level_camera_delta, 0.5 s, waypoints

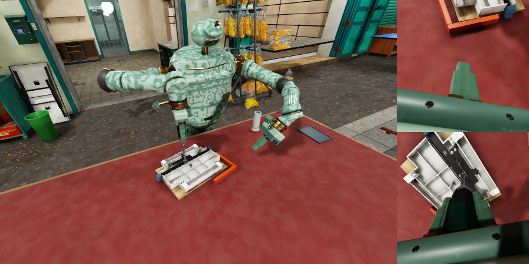R -88 414 619, 1 100 0, -25 0 97, 33. L 235 520 640, -64 76 -11, -17 0 99, 0. Base. Camera 598, -3 55 83, 100 5 0

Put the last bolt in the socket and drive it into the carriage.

R497504500500500500467 L500500500500500500500 B500500500
